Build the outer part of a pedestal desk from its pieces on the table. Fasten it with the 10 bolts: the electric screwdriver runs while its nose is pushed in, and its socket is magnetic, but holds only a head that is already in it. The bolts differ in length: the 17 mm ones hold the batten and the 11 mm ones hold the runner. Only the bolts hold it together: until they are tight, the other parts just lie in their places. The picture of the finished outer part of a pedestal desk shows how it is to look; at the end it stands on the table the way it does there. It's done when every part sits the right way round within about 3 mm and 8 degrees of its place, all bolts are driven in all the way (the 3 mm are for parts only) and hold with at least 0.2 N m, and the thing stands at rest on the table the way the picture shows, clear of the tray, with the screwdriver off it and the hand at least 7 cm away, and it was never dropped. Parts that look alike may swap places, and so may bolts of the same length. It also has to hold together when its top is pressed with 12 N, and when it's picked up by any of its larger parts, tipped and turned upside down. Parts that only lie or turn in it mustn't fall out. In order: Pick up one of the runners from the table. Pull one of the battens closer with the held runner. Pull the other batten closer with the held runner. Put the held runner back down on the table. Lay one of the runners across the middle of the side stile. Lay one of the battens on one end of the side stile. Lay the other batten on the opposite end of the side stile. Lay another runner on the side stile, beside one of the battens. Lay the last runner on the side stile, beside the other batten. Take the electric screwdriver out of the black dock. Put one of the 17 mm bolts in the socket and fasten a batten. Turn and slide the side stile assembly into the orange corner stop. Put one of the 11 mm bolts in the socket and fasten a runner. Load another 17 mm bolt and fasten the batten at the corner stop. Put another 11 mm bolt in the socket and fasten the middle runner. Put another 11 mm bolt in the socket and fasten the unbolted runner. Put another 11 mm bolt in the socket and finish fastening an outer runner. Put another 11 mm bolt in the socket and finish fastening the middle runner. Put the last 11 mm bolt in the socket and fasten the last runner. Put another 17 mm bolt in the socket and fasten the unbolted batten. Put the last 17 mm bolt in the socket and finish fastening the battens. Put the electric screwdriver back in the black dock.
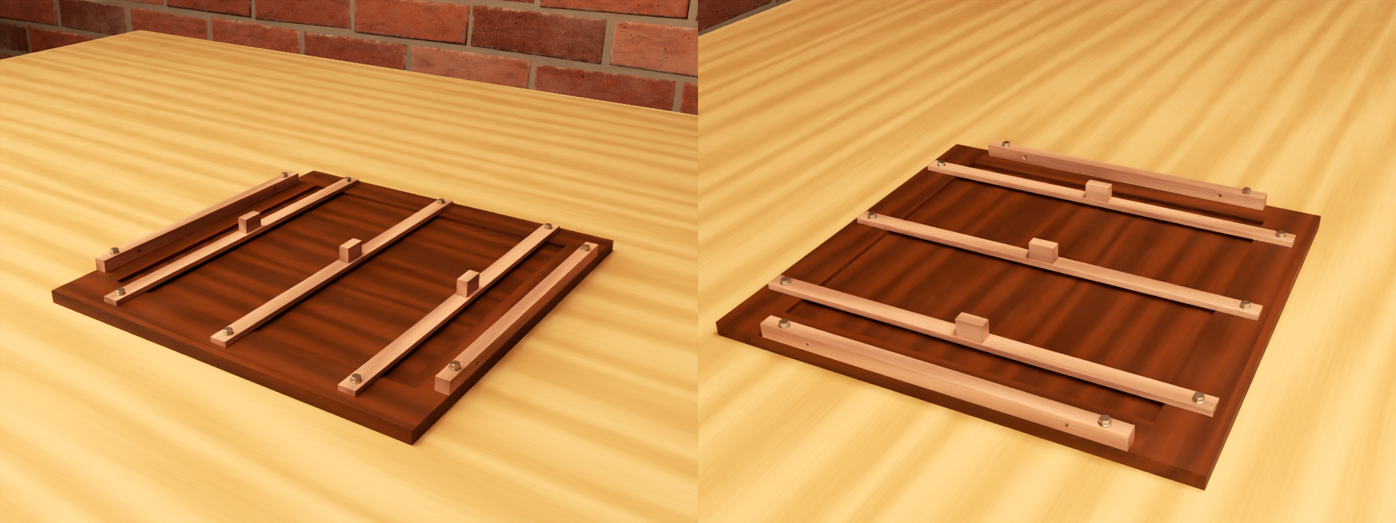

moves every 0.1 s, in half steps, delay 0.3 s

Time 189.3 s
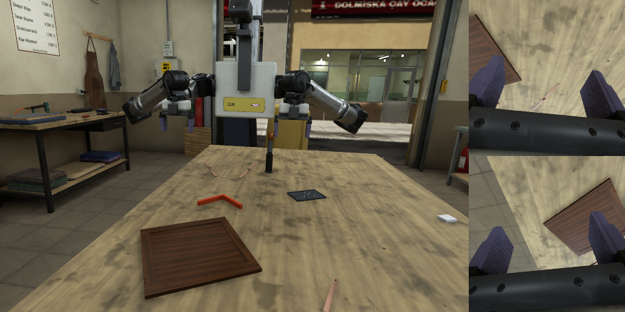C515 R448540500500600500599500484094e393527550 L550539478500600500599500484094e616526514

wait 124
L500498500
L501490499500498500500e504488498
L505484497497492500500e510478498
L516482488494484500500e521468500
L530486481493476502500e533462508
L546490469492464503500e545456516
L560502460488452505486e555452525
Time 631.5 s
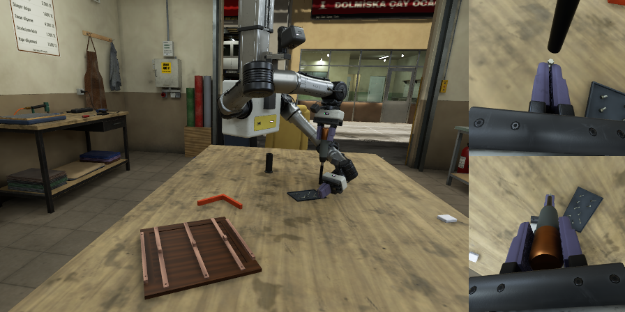C515 R587546499487598485423500564030e519493473 L589601501425540447443502582001e630578606

hold
hold
hold
hold
hold
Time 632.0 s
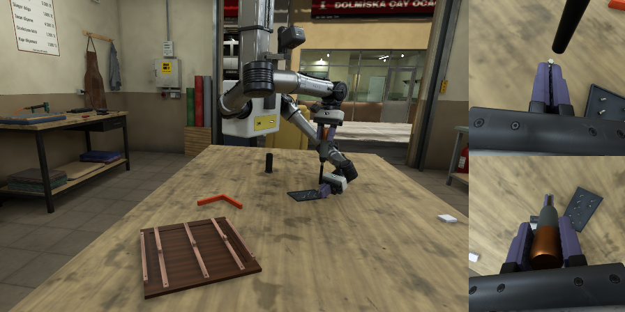C515 R587545499487598485423500564030e519493473 L589601501425539447442500582001e630578607

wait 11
R501500499
R500504497
R500510497
R500514497
R501516499
R501514499
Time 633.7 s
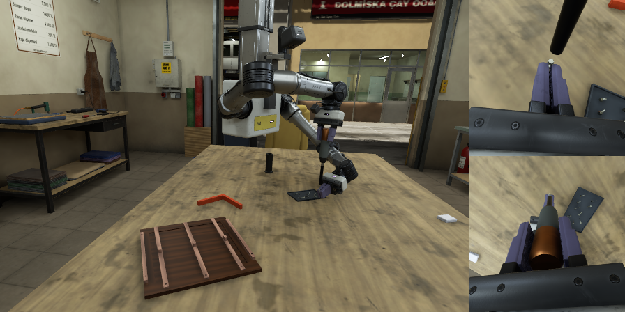C515 R587547499487598485423500564030e519493472 L589601500425539447442500582001e630578607

R500512500
R500508500 L501498499
R500504500
hold
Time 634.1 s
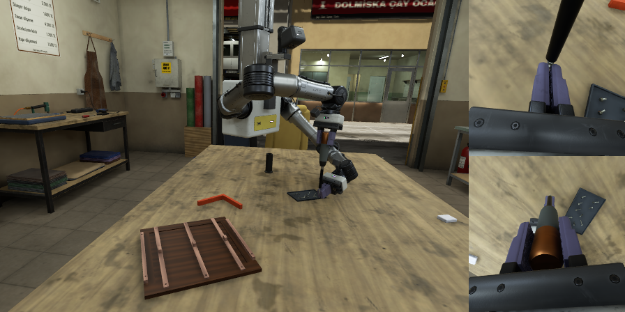C515 R587550499487598485423500564030e519495472 L589601501425539447442500582001e630578607

R500498500 L500500500
hold
hold
hold
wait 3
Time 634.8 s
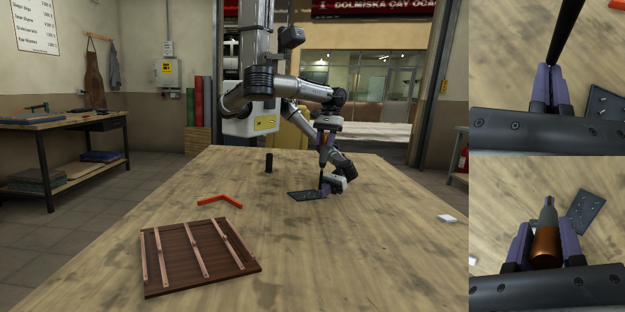C515 R587551499487598485423500564030e519495472 L589601500425539447442500582001e630578606

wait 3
R503500500
hold
R501502501
R499500501500510500500
R499500501500526500500
R499500501500536500500
R500500500500540500500
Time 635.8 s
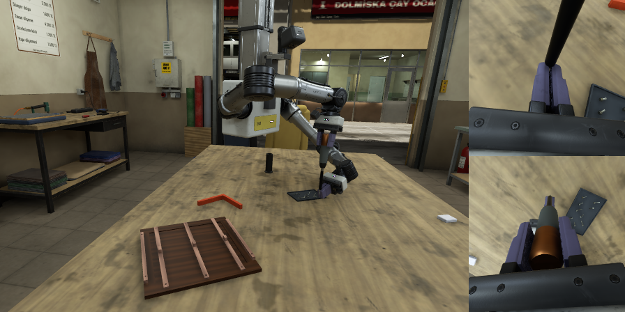C515 R587551499487598485424500566030e520496472 L589601501425540447442500582001e630578607

R500500500500540500500
R500500500500540500500
R499500501500540500500
R497500500500540500500
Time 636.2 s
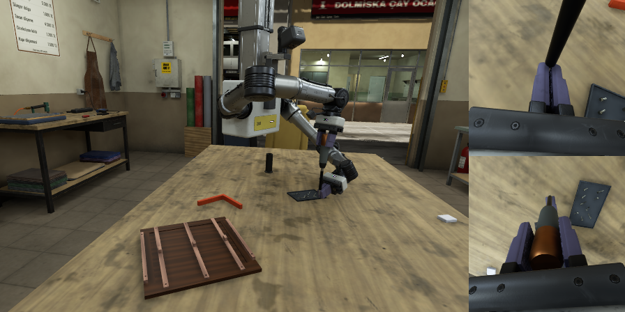C515 R587551499483598489445500584030e520496472 L589601500425540447442500582001e630578606

R497500500500540500500
R499500501500540500500
R500500503500540500500
R501500501500540500500
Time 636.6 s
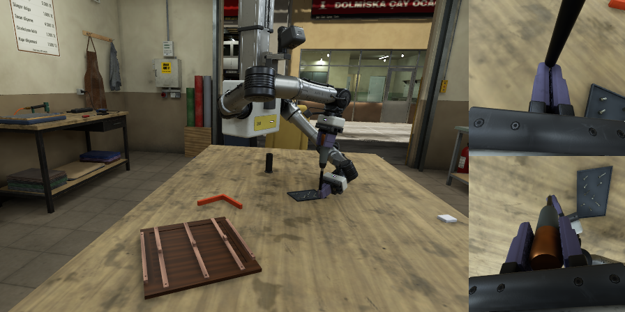C515 R586551499481598494471500596030e520496472 L589601500425540447442500582001e630578606

R500500500500540500500
R500500500500540500500
R500500500500540500500
R501500501500540500500
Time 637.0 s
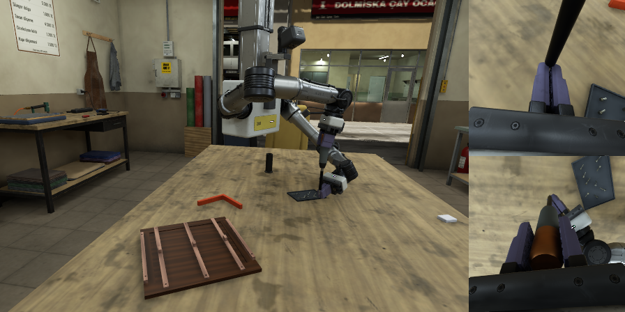C515 R586551500480598500500500600030e520497472 L589601500425540447442500582001e630578606

hold
R500500500501498499500
R500500500501486499500
R500500500500490500500
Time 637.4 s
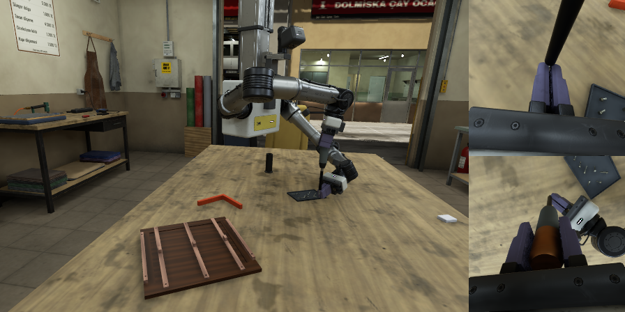C515 R587551500480598505525501597030e519497471 L589601500425540447442500582001e630578606

hold
hold
hold
hold
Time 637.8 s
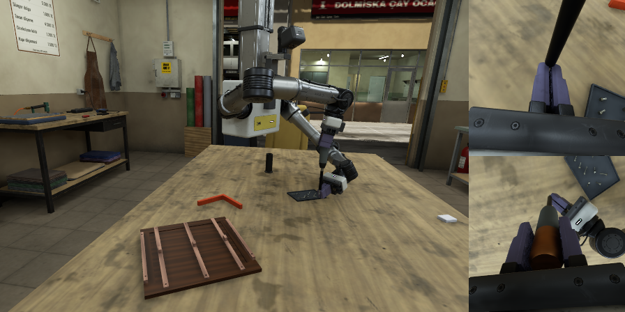C515 R586551500480598504518500598030e519497471 L589601500425540447442500582001e630578606

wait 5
R500500500500490500500
R500500497500476500500
R500500497500464500500
R501500499500462500500
R500498500500460500500
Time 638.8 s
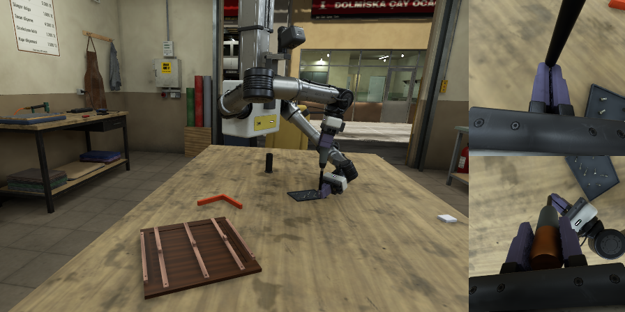C515 R586551500480598502511500599030e519497471 L589601500425540447442500582001e630578606

R500500500500460500500
R500500497500462500500
R501500499500462500500
R501498499
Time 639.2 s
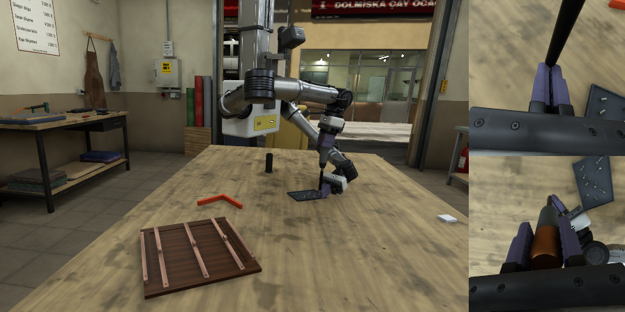C515 R586551500480598496482500598030e520498471 L589601500425540447442500582001e630578606

R500500500500502500500
R500500500500514500500
hold
hold
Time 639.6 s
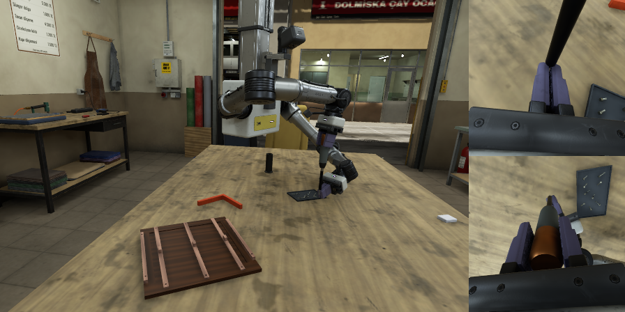C515 R586551499481598494468500595030e520499471 L589601500425540447442500582001e630578606

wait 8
R499500499
R496500499
hold
R499500499500498500500
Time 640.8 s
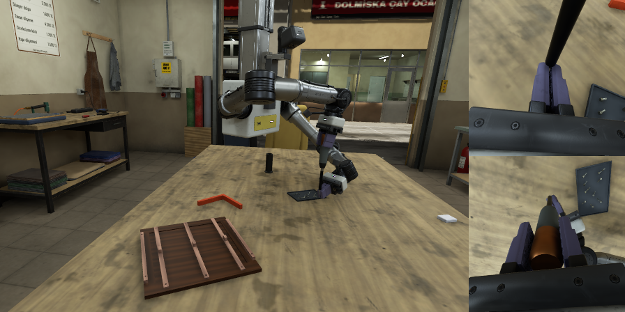C515 R586551500481598494472500596030e520499471 L589601500425540447442500582001e630578606

R501498499500486500500
R503498497500472500500
R501500499500462500500
R500500500500460500500
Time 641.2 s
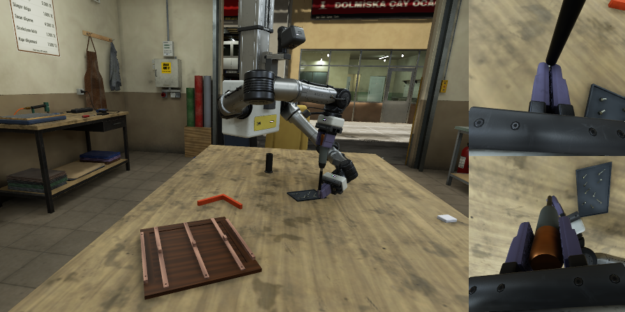C515 R586551499481598494468500595030e520499471 L589601500425540447442500582001e630578606

R500500500500460500500
R501500499500460500500
R501500499500460500500
R501500499500460500500
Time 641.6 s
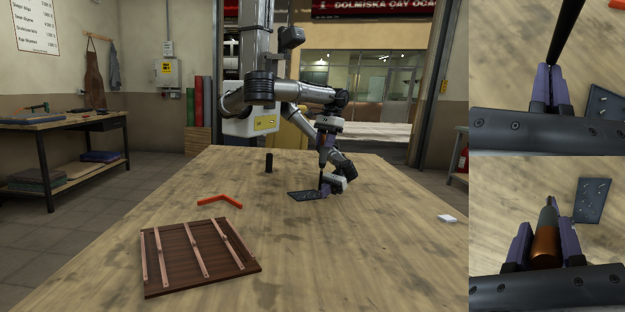C515 R586551499483598489443500582030e520500471 L589601501425540447442500582001e630578606

R501500499500460500500
R503500497500460500500
R501498499500460500500
R501498499500460500500
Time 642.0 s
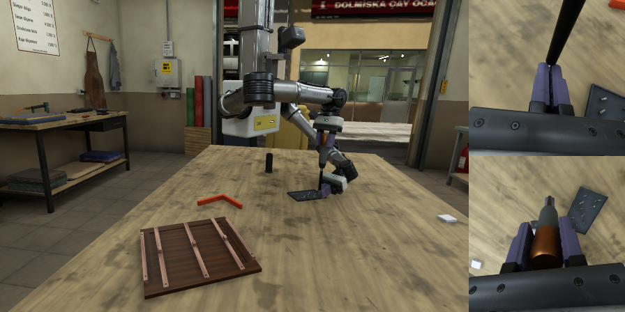C515 R586551499487598484422500563030e519500471 L589601500425540447442500582001e630578606

R501500501500460500500
R503500500500460500500
R503500500500460500500
R501498499503462500500
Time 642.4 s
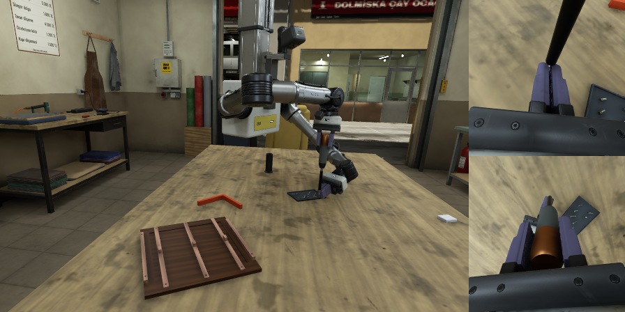C515 R587551498492598481407500538030e518501470 L589601500425540447442500582001e630578606

R500500500500482500500
R500500500500506500500
R500500500500514500500
hold
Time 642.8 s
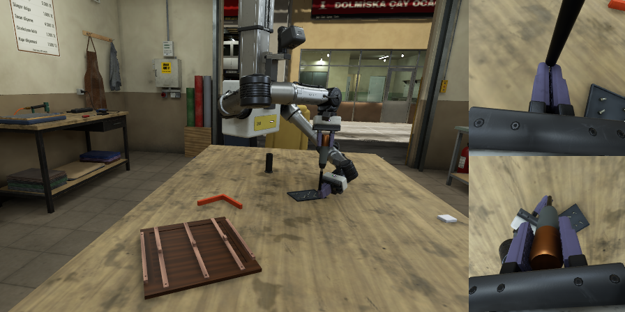C515 R587552498497598480401500515030e516502469 L589601500425539447442500582001e630578607

hold
hold
Re508596491
hold
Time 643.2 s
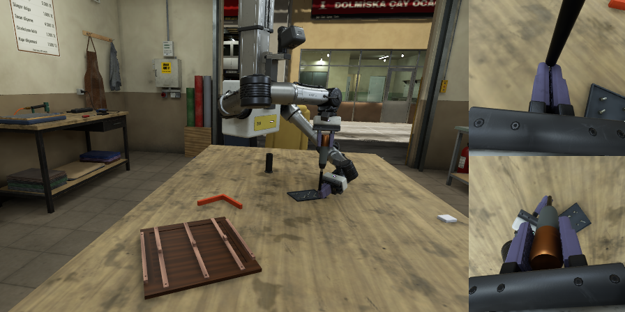C515 R587552498496598481402500521030e517502470 L589601500425540447442500582001e630578606

hold
hold
hold
hold
